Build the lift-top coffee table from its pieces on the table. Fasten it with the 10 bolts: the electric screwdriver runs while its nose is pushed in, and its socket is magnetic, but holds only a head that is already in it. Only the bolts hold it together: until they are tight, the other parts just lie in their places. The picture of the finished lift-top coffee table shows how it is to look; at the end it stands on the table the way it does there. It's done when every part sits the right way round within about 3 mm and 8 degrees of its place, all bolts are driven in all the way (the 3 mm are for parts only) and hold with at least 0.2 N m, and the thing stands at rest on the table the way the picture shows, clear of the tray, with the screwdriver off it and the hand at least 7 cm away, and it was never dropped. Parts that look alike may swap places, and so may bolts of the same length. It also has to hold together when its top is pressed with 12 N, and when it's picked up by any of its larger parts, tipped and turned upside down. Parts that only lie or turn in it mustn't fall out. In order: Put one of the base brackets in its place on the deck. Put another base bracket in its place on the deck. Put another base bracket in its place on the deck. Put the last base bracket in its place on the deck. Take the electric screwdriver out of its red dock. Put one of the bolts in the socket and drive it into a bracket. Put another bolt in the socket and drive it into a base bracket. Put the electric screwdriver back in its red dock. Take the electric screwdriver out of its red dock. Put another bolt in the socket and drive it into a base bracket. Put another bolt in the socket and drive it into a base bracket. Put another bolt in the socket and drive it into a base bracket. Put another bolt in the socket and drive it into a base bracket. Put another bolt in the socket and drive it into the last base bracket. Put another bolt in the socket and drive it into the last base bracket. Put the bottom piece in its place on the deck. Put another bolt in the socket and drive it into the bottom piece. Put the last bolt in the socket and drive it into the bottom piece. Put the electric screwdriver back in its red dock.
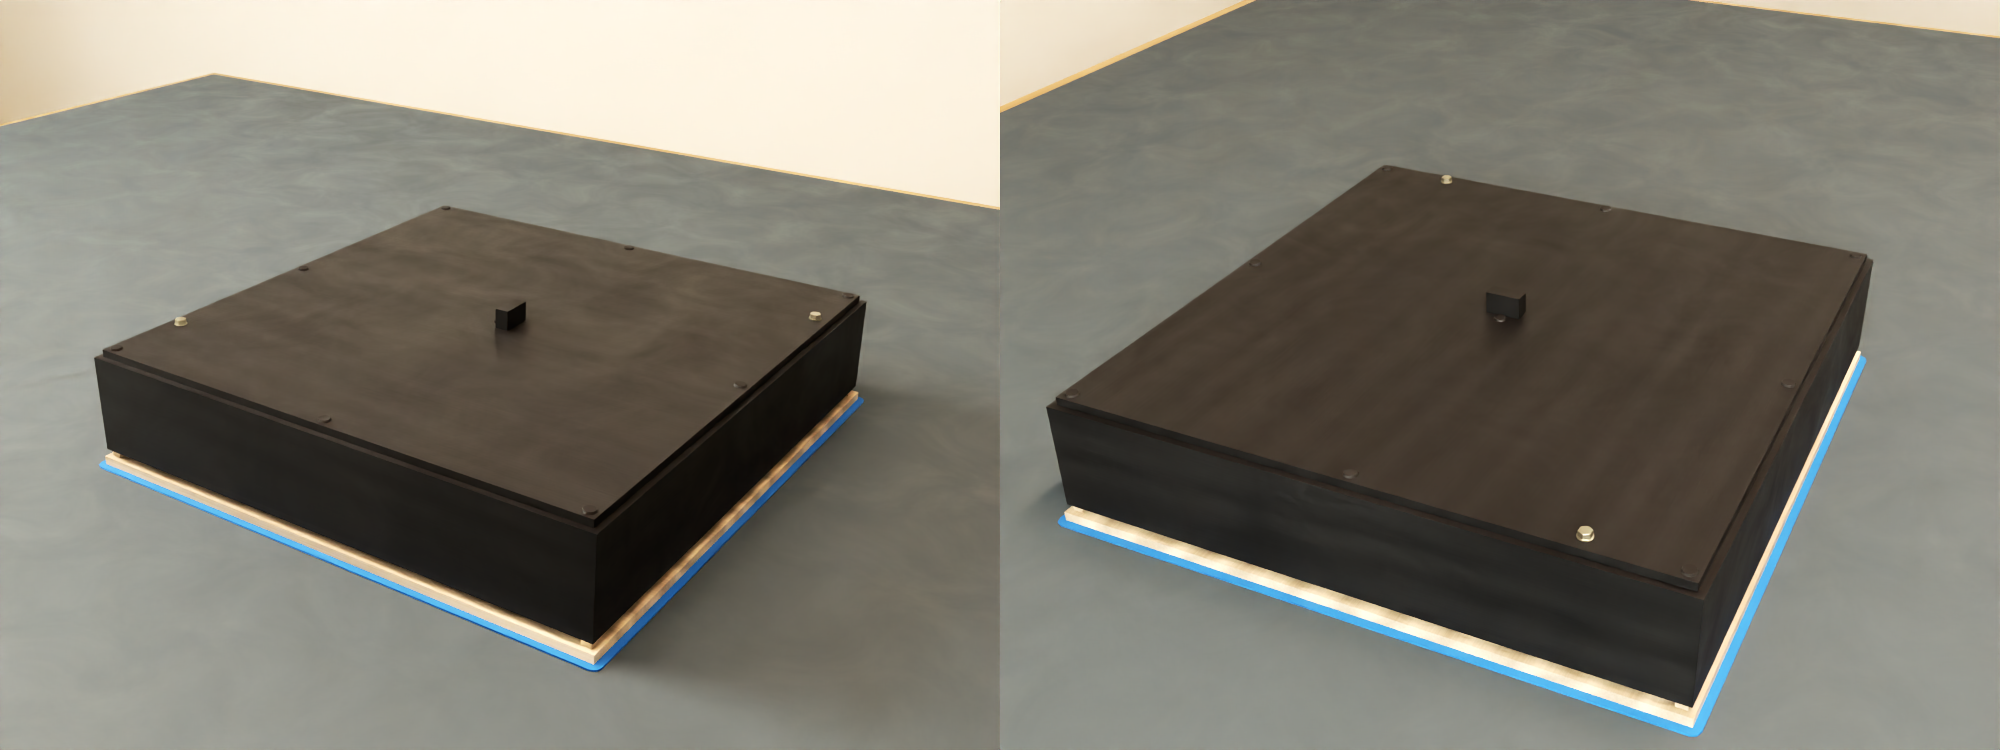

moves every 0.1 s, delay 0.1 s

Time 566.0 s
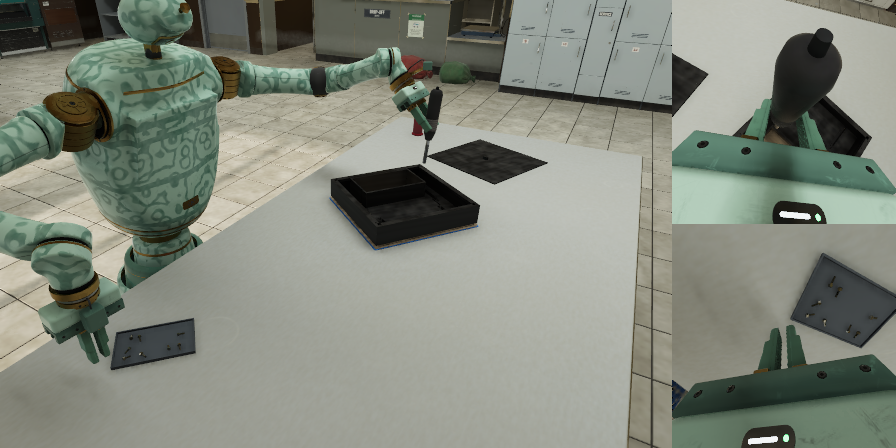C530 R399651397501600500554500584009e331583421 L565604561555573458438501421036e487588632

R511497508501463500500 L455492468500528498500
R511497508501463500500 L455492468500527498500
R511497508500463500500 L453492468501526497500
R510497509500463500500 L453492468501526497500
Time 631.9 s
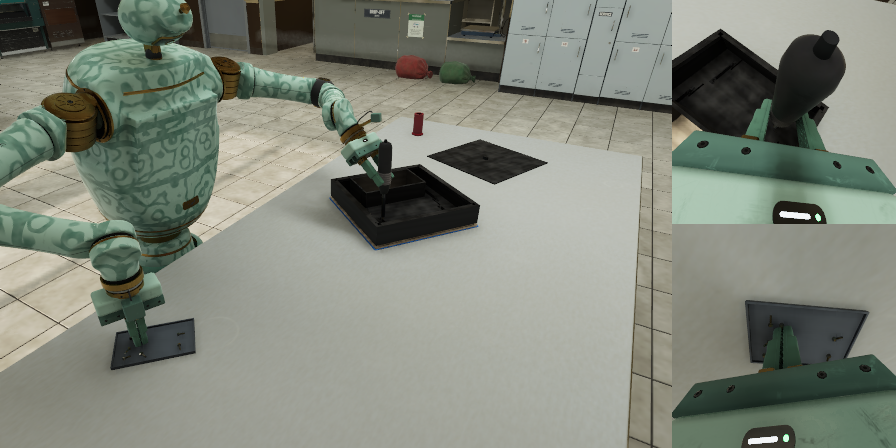C530 R407661415501600500582499557002e337587419 L534628527557567452435501424035e489595624

L500499504
L498499502
L497499497
L500499497
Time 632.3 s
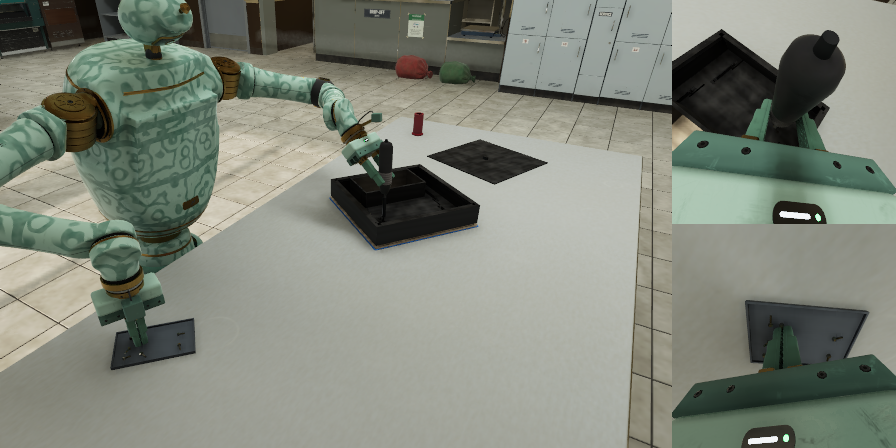C530 R407661415501600499582499557002e337587419 L534628527557567452435501424035e489595625

L503499500
L500499503
L496499503
L497499498
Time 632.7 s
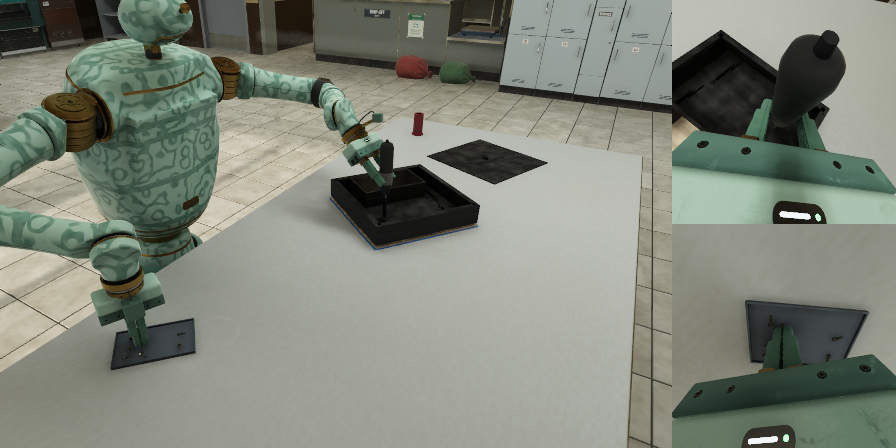C530 R407661415501600500582499557002e337587419 L534628527557567452435501424035e489595625

L500500495
L502500499
L502500503
L498500503
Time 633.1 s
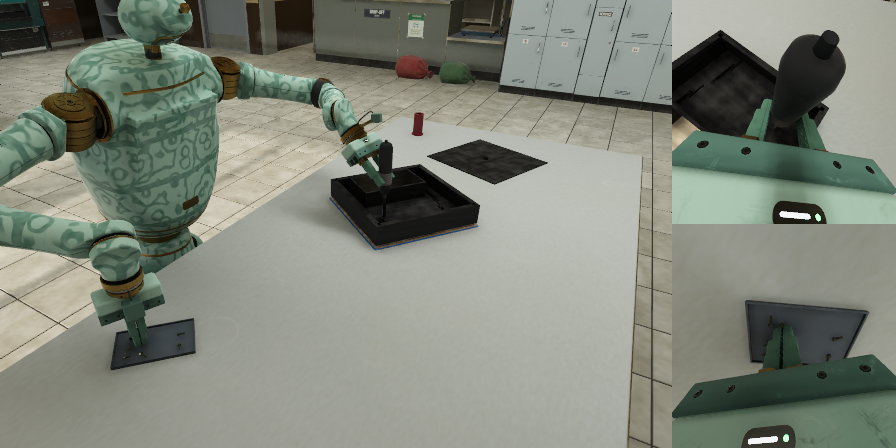C530 R407661415501600500582499557002e337587419 L534628526557567452435502424035e489595624

L495500500
L499500497
L503501496
L501500499
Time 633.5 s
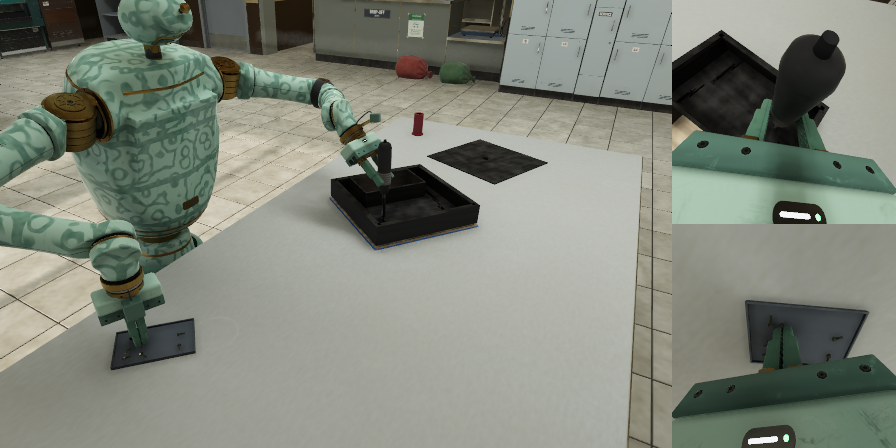C530 R407661415501600499582499557002e337587419 L534628527558566452435502424035e489595624

L498500502
hold
L499501500
hold
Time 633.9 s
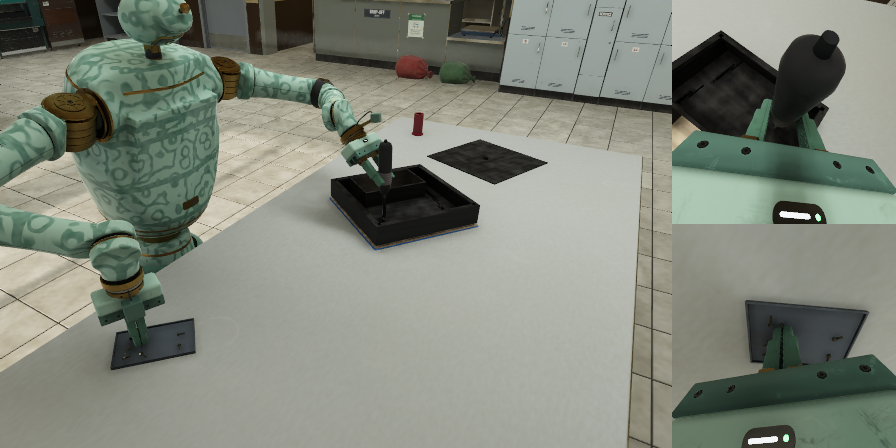C530 R407661415501600500582499557002e337587419 L534628527558566452435502424035e489595625

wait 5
L499500500
L499499500
L500498500
L500498501
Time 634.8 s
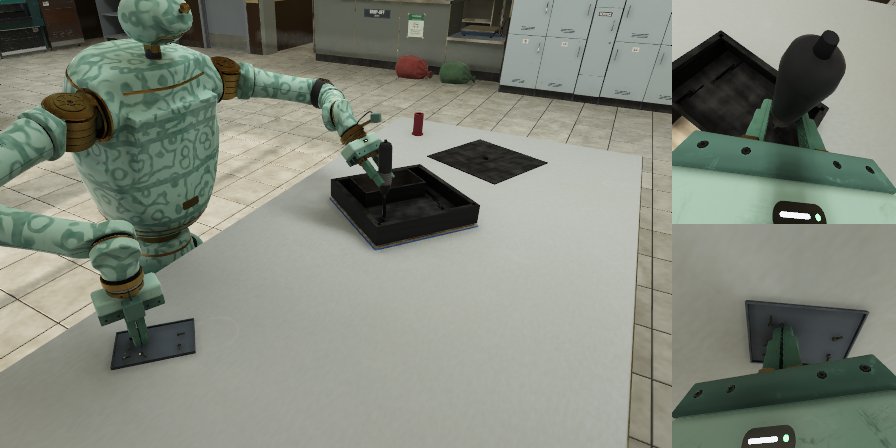C530 R407661415501600500582499557002e337587419 L534628527558566452435502424035e489595625

hold
L498498500
L499498499
L500498499
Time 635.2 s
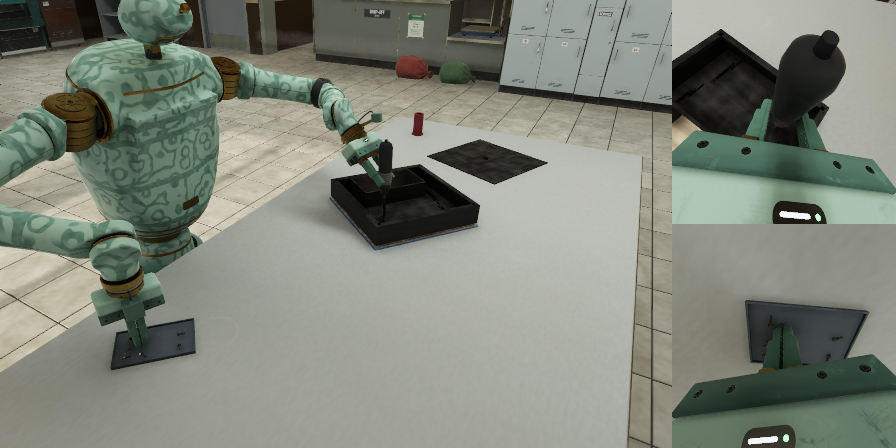C530 R407661415501600500582499557002e337587419 L534628527557567452435502424035e489595625

L501498500
L499498502
L498499501
L499499498
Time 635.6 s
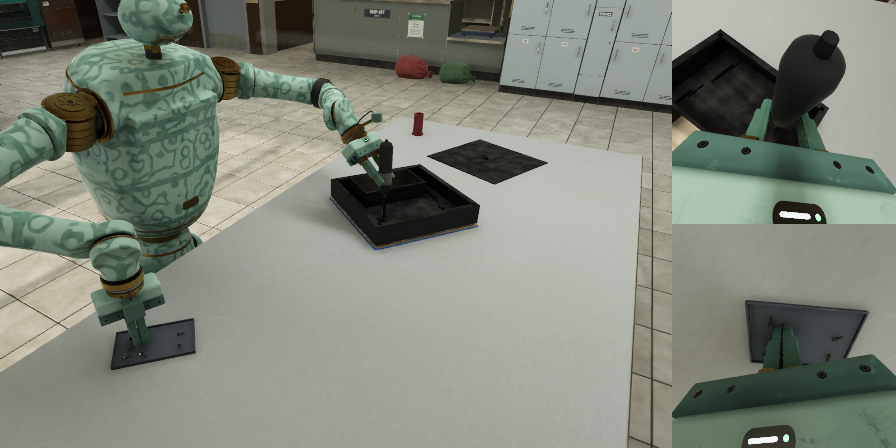C530 R407661415501600500582499557002e337587419 L534628527557567452435501424035e489595625

hold
L501499501
L501499504
L498499502
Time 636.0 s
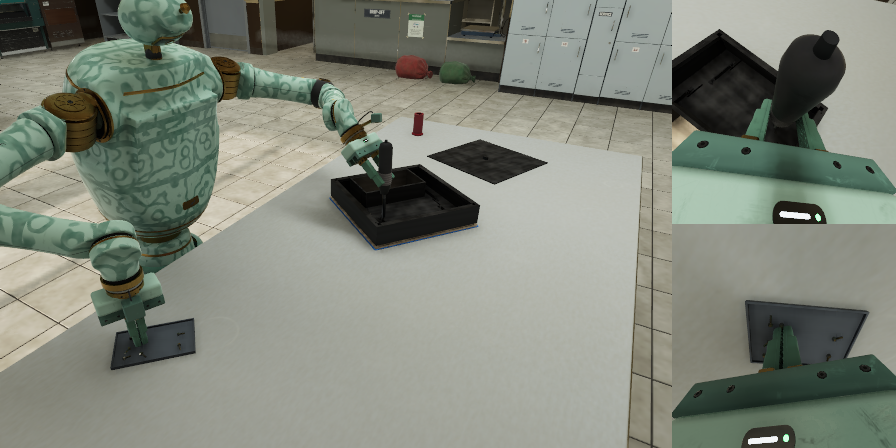C530 R407661415501600500582499557002e337587419 L534628526557567452435501424035e489595624

L497499499
L500499497
L502499498
L500499502
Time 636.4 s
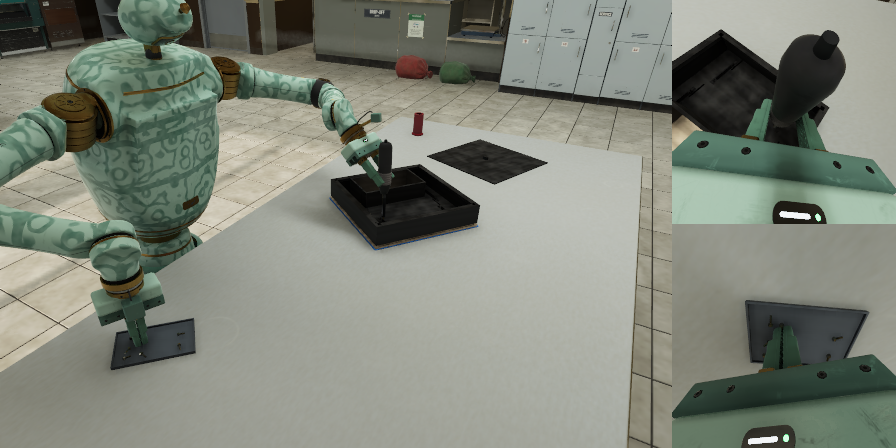C530 R407661415501600500582499557002e337587419 L534628527557567453435502424035e489595624

L498499503
L497500499
L499500496
L502500499
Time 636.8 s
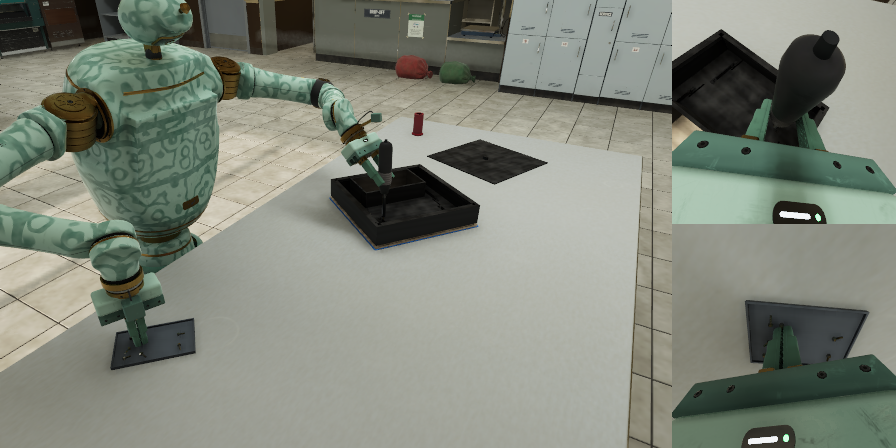C530 R407661415501600499582499557002e337587419 L534628527557567452435501424035e489595624

L502500502
L498500503
L496500501
L499500497
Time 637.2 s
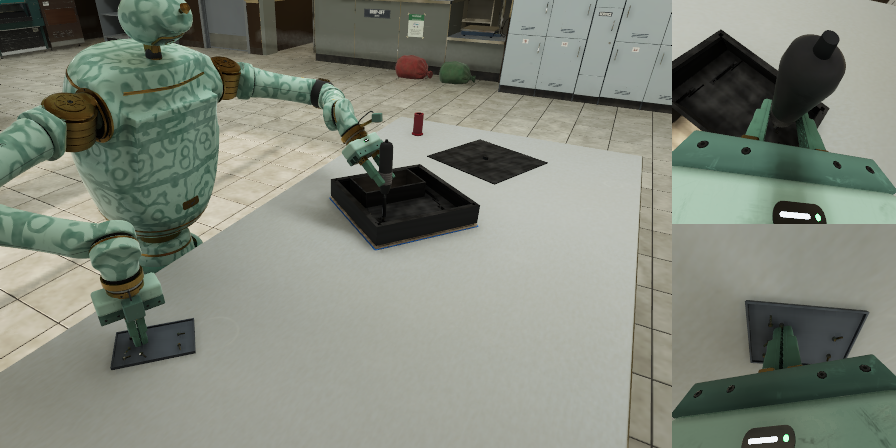C530 R407661415501600500582499557002e337587419 L534628527557566452435501424035e488595625

L502500496
L502500501
L500500504
L496500501
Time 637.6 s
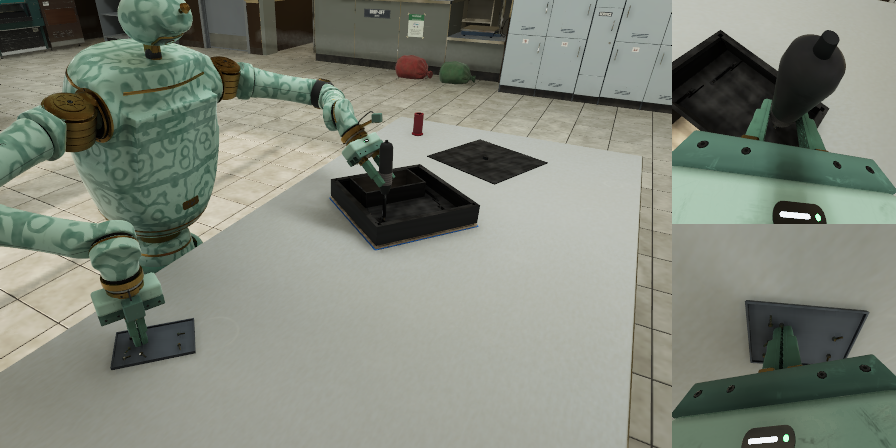C530 R407661415501600500582499557002e337587419 L534628526557567453435502424035e489595624

L496501497
L502501497
L505500499
L502500500
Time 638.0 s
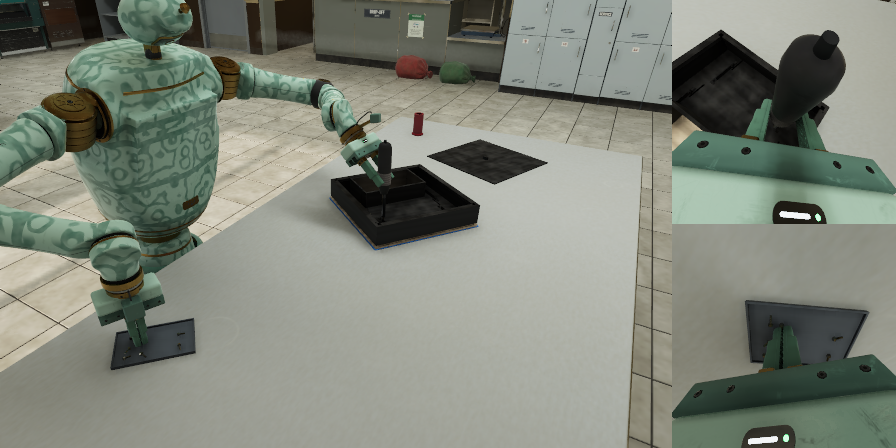C530 R407661415501600500582499557002e337587419 L534628527557567453435502424035e489596624

L498500501
hold
hold
L499501500
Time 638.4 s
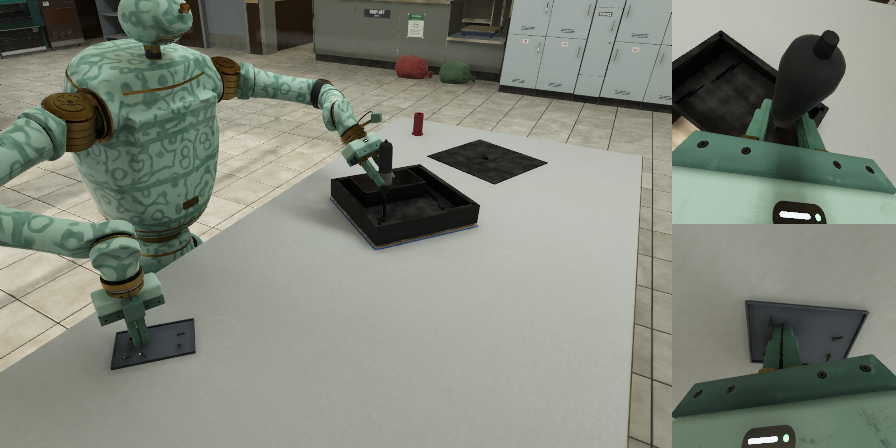C530 R407661415501600500582499557002e337587419 L534628527558566452435502424035e489596624

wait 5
L499500500
L499499500
L499497500
L500494500
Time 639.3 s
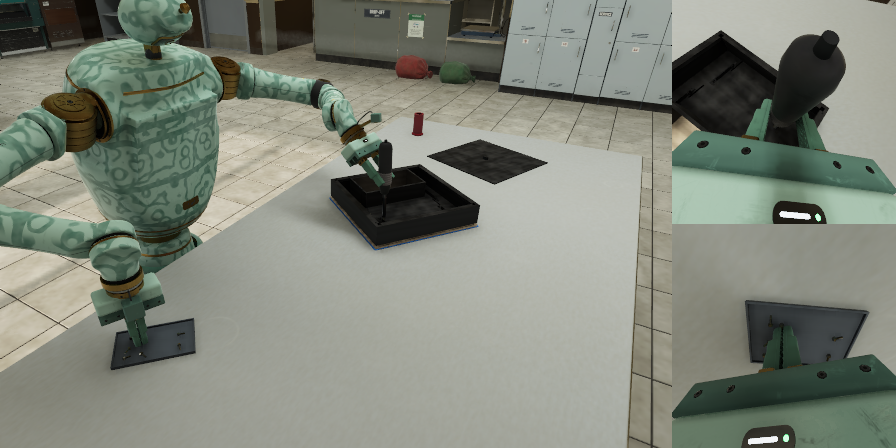C530 R407661415501600500582499557002e337587419 L534628527558566452435502424035e489596624

L500492500
L500492500
hold
hold
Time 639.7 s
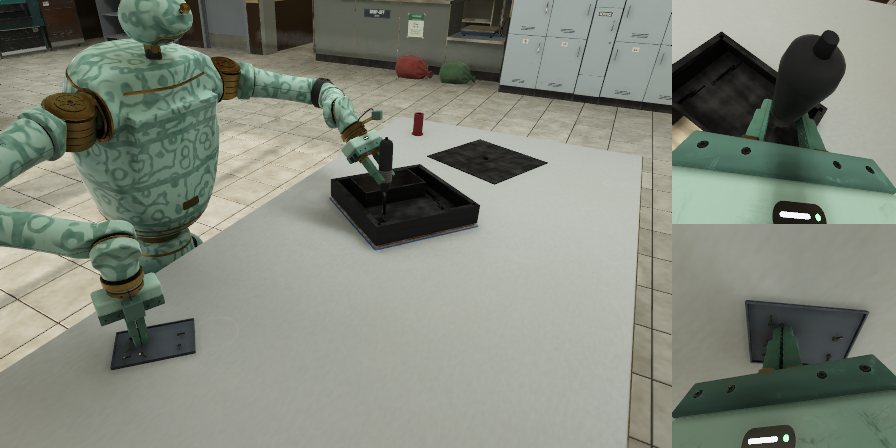C530 R407661415501600500582499557002e337587419 L534626527557567452435501424035e489595624

hold
hold
hold
hold
hold
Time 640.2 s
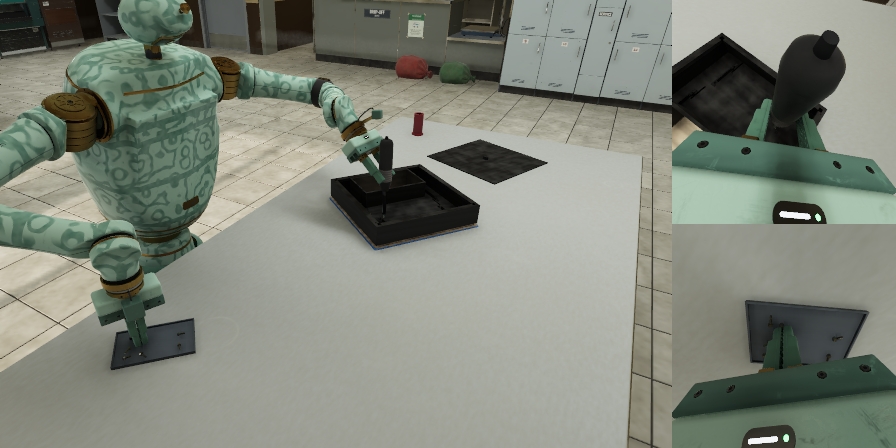C530 R407661415501600500582499557002e337587419 L534626527557567452435501424035e489595624

hold
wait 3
L499500500
L499501500
L499502500
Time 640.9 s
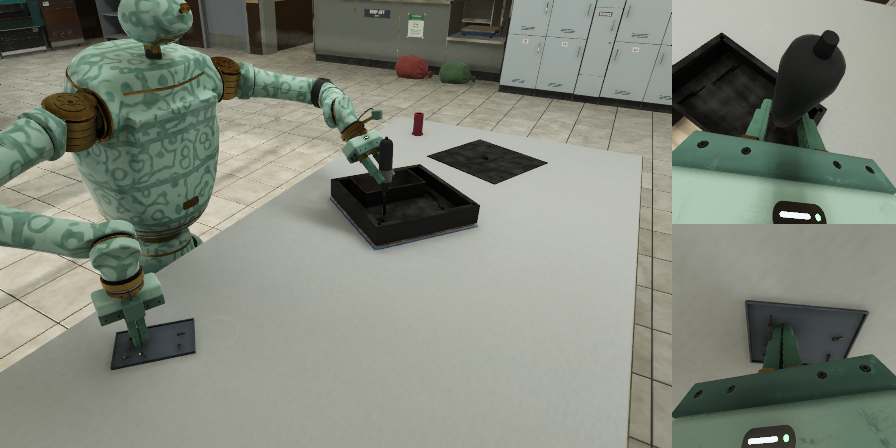C530 R407661415501600500582499557002e337587419 L534626527557567452435501424035e489595624

L499502501
L499501501e500497501
hold
hold
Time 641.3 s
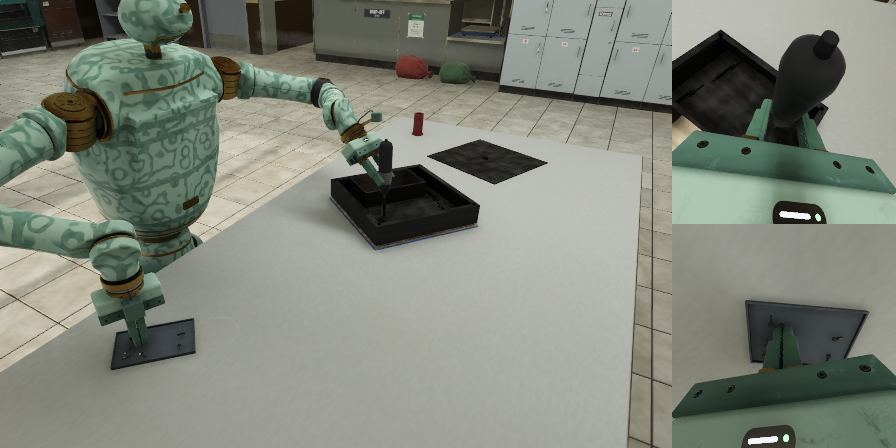C530 R407661415501600500582499557002e337587419 L534628527557567452435501424035e489595624

hold
L500499500
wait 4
L499499501
hold
L499499501
hold
L499498498
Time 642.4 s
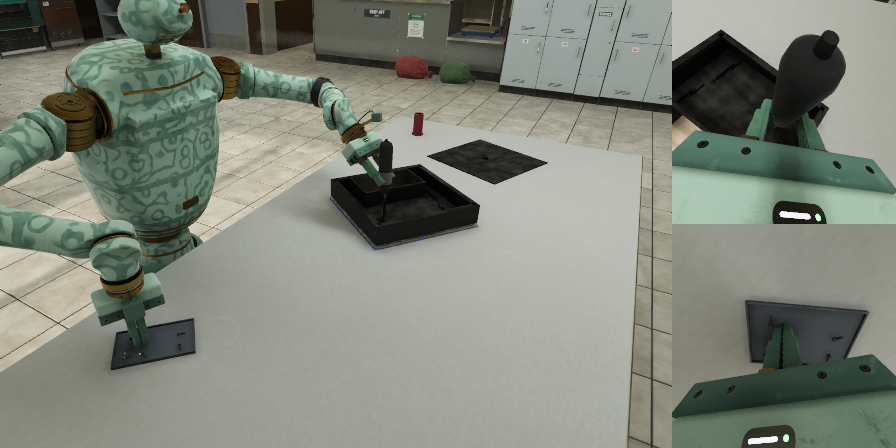C530 R407661415501600500582499557002e337587419 L534628527557567452435501424035e489595625

hold
L501499501
hold
L498499502
